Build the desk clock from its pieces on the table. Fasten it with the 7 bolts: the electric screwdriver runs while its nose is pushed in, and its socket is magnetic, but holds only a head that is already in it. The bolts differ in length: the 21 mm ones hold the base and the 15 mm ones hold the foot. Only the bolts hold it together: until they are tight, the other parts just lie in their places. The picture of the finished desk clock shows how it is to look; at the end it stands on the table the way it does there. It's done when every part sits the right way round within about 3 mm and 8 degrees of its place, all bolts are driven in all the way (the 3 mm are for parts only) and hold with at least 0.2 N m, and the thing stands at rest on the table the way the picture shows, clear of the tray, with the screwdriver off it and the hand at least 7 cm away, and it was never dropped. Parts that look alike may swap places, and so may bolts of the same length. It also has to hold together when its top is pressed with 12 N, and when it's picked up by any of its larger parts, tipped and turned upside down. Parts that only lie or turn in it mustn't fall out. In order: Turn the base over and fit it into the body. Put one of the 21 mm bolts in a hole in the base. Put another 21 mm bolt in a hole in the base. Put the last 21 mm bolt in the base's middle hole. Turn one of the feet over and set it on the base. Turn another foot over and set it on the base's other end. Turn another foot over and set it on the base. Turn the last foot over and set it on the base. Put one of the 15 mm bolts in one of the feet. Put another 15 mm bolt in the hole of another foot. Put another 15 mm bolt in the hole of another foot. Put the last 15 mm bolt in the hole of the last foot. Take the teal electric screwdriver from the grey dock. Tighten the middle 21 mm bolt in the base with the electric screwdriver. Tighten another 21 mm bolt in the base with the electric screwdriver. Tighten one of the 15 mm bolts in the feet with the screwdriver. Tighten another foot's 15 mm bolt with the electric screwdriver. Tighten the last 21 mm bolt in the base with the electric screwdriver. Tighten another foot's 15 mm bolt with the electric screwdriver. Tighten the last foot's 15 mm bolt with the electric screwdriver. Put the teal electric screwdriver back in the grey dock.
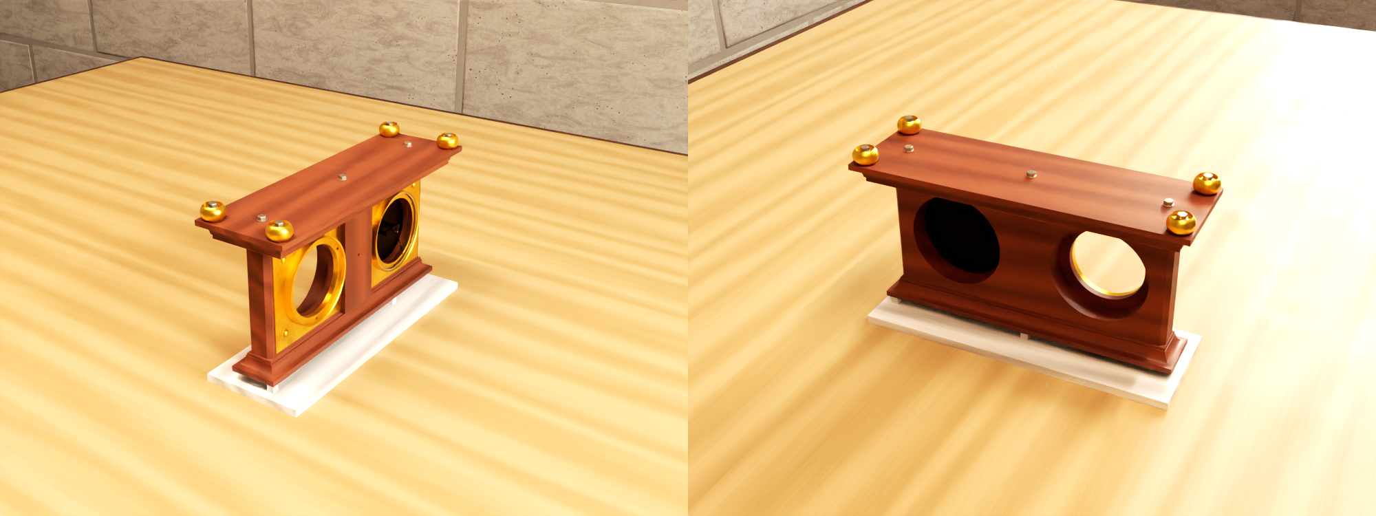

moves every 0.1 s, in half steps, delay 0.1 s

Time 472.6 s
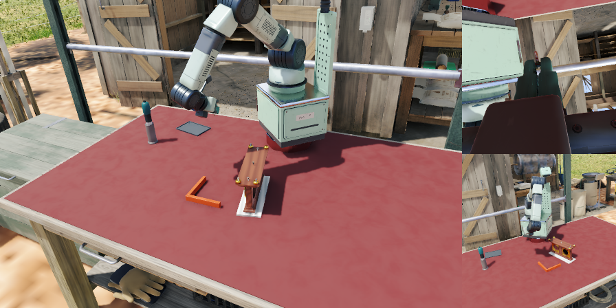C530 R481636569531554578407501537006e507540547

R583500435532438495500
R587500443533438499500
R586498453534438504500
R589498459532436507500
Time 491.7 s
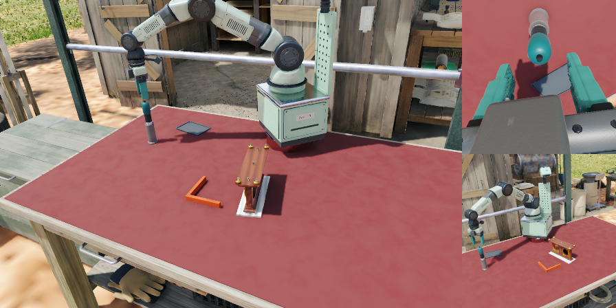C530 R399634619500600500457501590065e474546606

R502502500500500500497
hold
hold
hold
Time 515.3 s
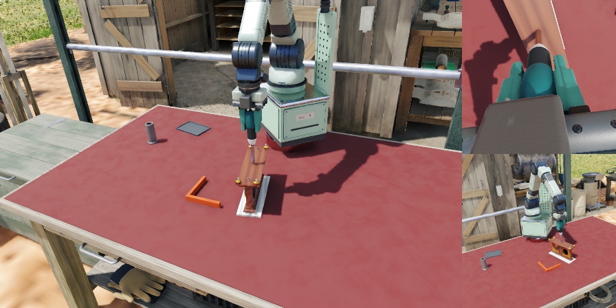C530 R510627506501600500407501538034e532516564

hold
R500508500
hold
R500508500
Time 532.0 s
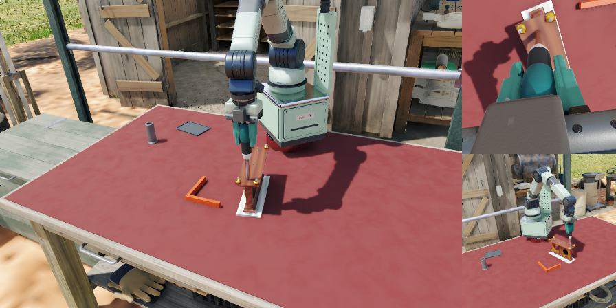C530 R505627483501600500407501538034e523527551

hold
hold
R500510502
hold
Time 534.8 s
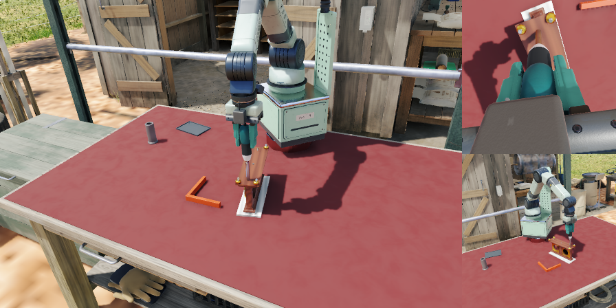C530 R505628483501600500407501538034e522528551

hold
hold
hold
hold
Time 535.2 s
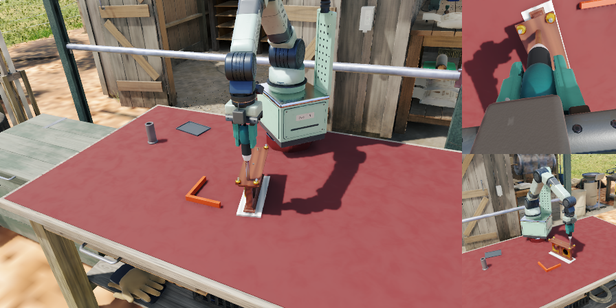C530 R505628483501600500407501538034e522528551

hold
hold
hold
hold
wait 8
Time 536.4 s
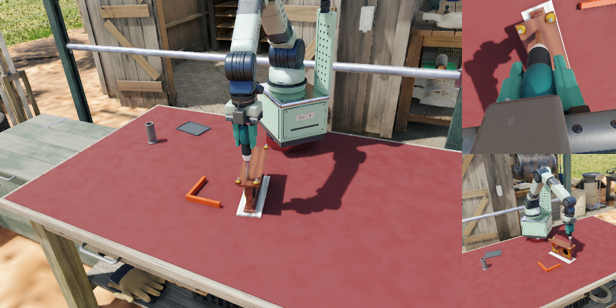C530 R505628483501600500407501538034e522528551

R500490502
R500450502
R500432502
R500452500
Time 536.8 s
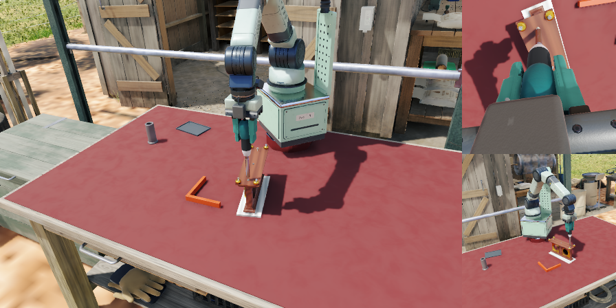C530 R505621483501600500408501538034e523526553

R500486500
R500498500
hold
hold
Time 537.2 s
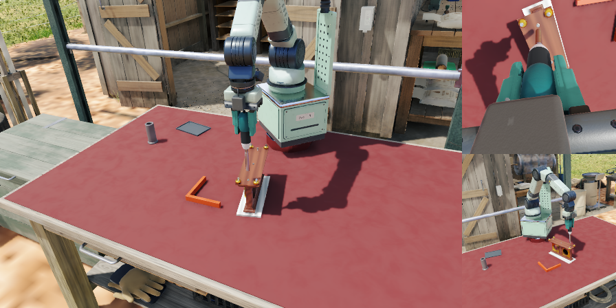C530 R505618483501600500408501538034e524524554

hold
hold
hold
hold
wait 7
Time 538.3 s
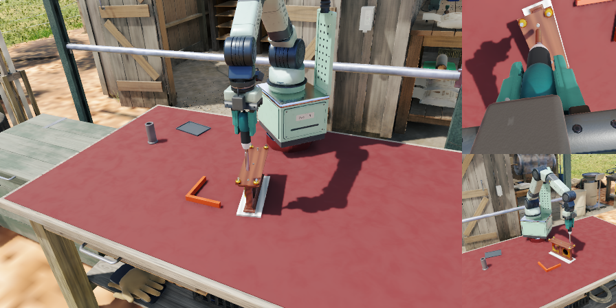C530 R505618483501600500408501538034e524524555

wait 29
R501498498
R506498490
R512498483
R517498477
R521498475
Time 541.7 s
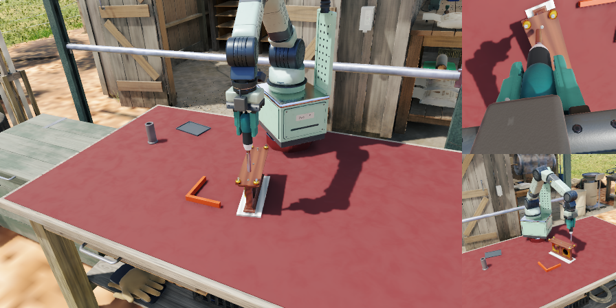C530 R506618481501600500408501538034e524525553

R521498475
R516498480
R510498489
hold
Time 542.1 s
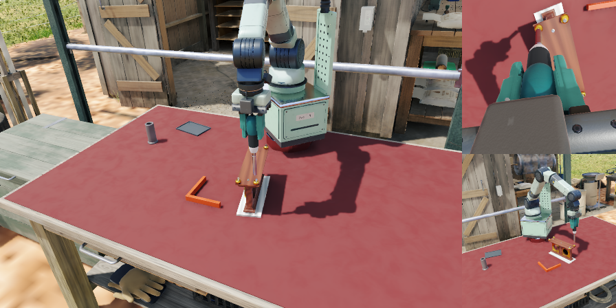C530 R510618476501600500408501538034e526527550

R500498500
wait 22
R500500500500502500500
R500502502500512500500
R501508504500524500500
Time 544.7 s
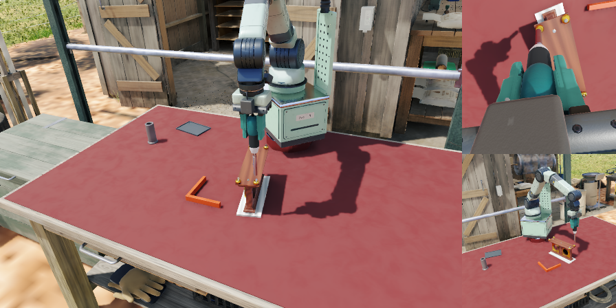C530 R510618476501600500408501539034e526527550

R503512503500534502500
R503516505500536502500
R505512503500526500500
R501508504500516498500
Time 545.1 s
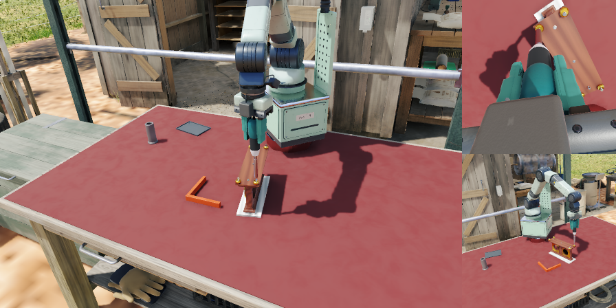C530 R511621477500600500420500559034e528527549

R500504500
R498504500500502500500
hold
R500500500
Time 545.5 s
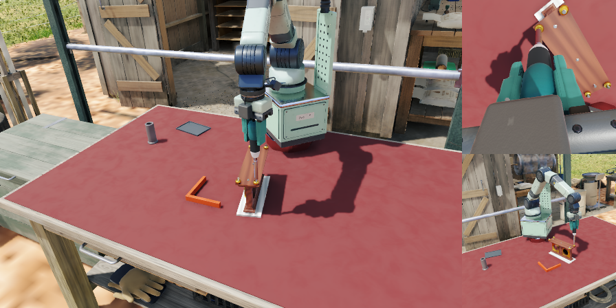C530 R511622477501600500422500563034e528528549

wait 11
R500500502
hold
R500498500
hold
hold
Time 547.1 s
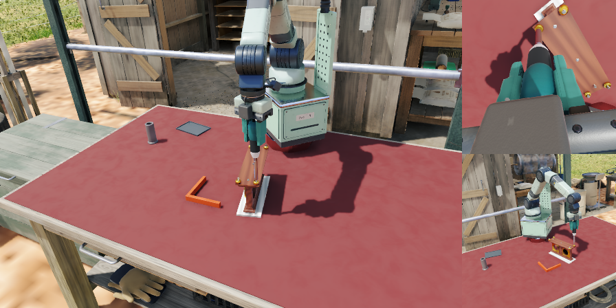C530 R511622477501600500422500563034e528528549

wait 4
R500502500
R500504500
R500504500
hold
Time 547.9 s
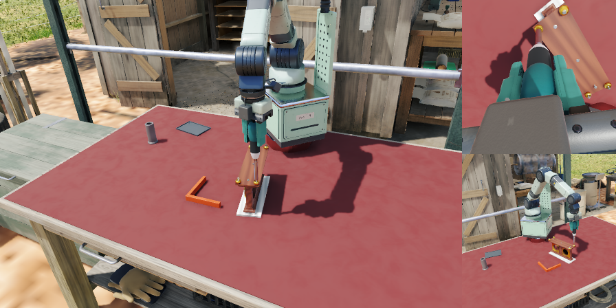C530 R511623477501600500422500563034e528528548

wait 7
R500502500
R499504502
R499506502
R499508502
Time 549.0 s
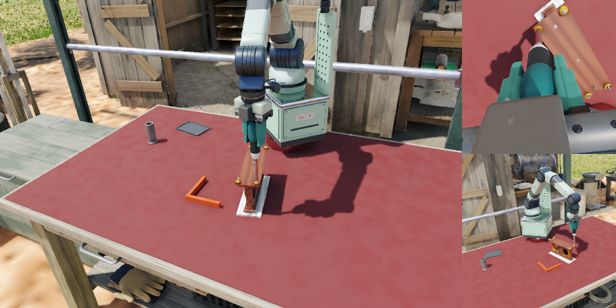C530 R511623477501600500422501563034e528528548

hold
R499508502
R499510502
hold
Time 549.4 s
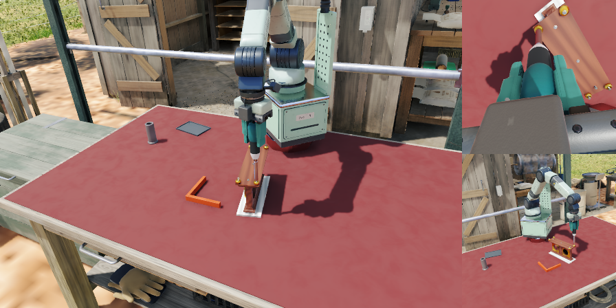C530 R511623477501600500422501563034e527528549

R500508500
R500508500
R500510500
hold
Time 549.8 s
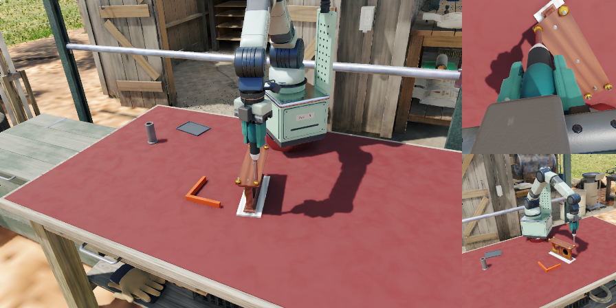C530 R511624477501600500422501563034e527528548

hold
hold
R500510502
hold
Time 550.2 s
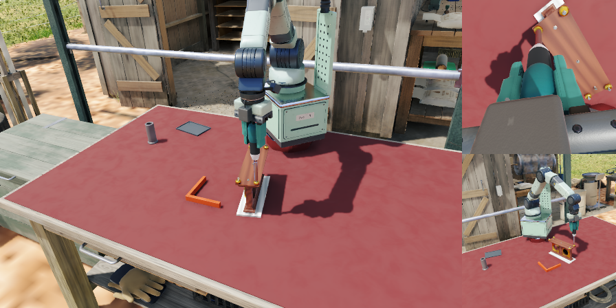C530 R511624477501600500422500563034e527528548

hold
hold
hold
R500510500
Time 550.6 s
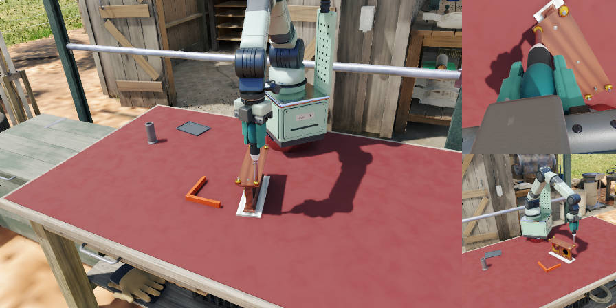C530 R511624477500600500422501563034e527528548

hold
hold
hold
R499510502
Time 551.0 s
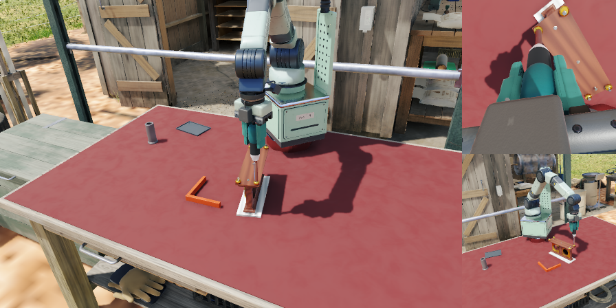C530 R511625477501600500422500563034e527529548

hold
hold
hold
R500510500
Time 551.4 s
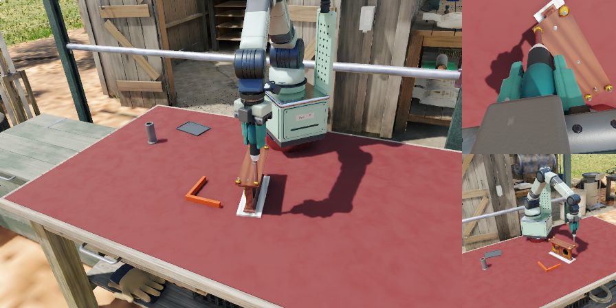C530 R511625477501600500422501563034e527528548

hold
hold
hold
hold
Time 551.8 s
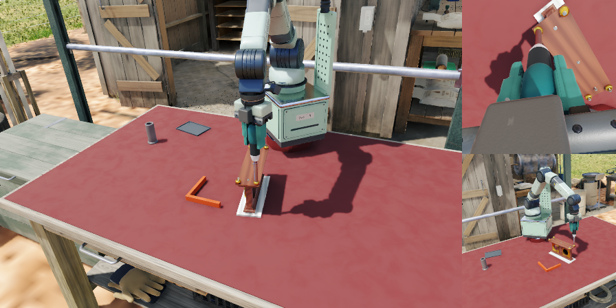C530 R511625477501600500422500563034e527529548

R500510502
hold
hold
hold
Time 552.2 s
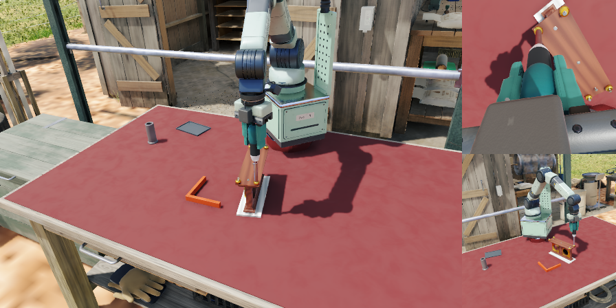C530 R511625477501600500422500563034e527529548

hold
hold
hold
R500510500
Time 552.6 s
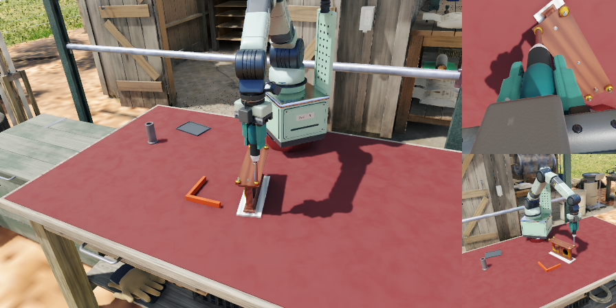C530 R511625477500600500422500563034e527529548

hold
hold
hold
R499510502
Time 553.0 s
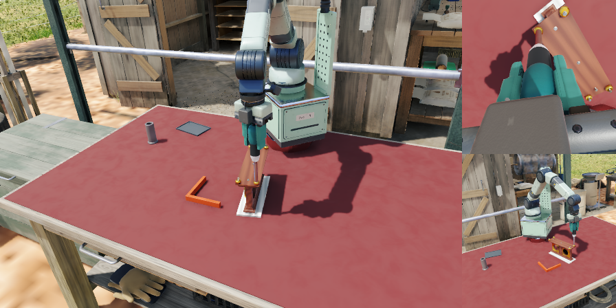C530 R511625477501600500422500563034e527529548

hold
hold
hold
hold
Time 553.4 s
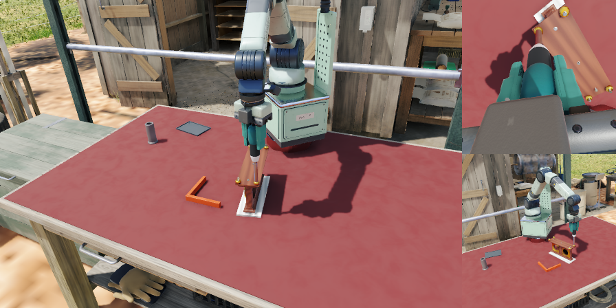C530 R511626477501600500422501563034e527529548

hold
hold
hold
hold
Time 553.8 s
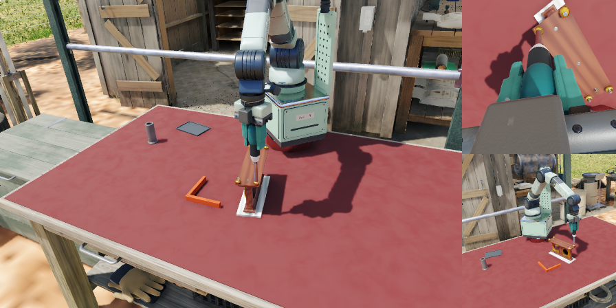C530 R511626477501600500422501563034e527529548

hold
hold
hold
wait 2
R500500502
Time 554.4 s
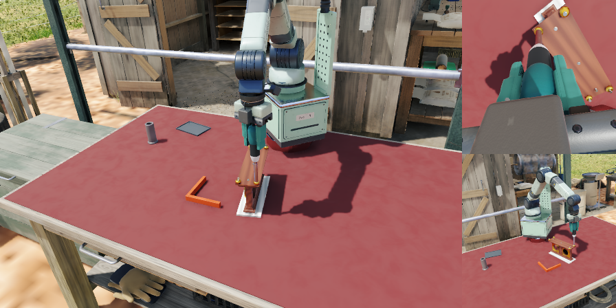C530 R511626477501600500422501563034e527529548

R500462502
R500434502
R500444500
hold
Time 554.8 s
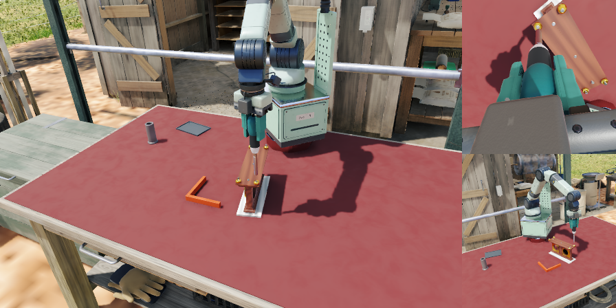C530 R511617478500600500422500563034e528526550

hold
hold
hold
hold
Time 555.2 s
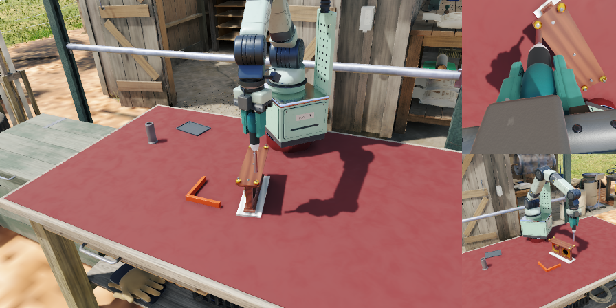C530 R511616478501600500422500563034e528526551

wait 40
R496498499
R482498500
R466500504
R448504506
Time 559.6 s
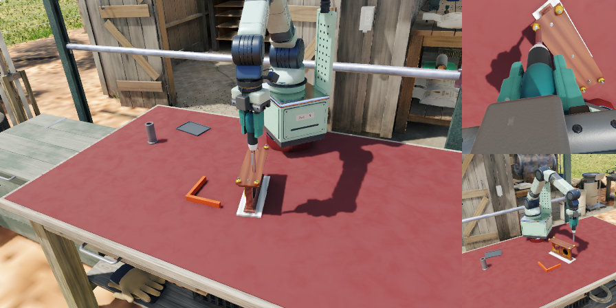C530 R508616478501600500422500563034e528526551

R442504505
R446504506
R464502504
R482500502
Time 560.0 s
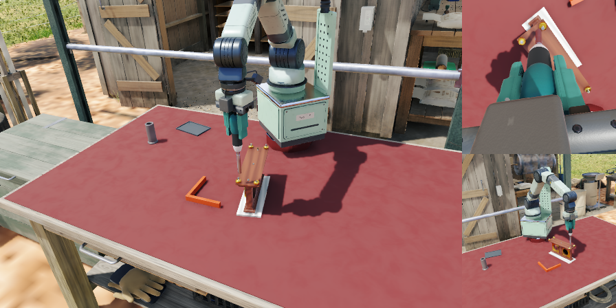C530 R497617479501600500422501563034e523528551

R494498501
hold
hold
hold
hold
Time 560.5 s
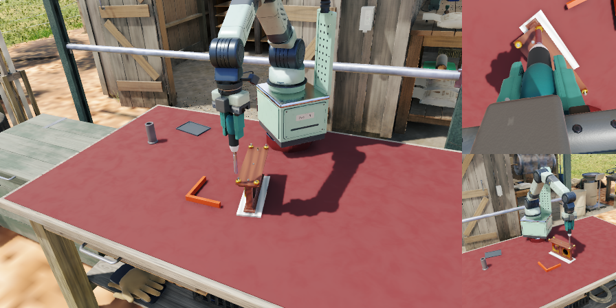C530 R496617479501600500422500563034e522528551

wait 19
R502500500500494500500
R502504501500484500500
R503510505500472500500
R506514507500462500500
R506514507500462500500
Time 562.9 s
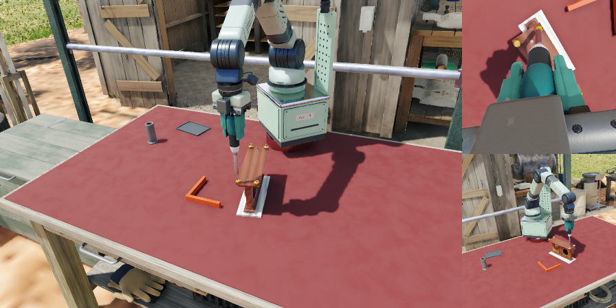C530 R496619480501600500416500554034e521528551

R505512505500474500500
R502508501500488500500
R500504500
R500502500
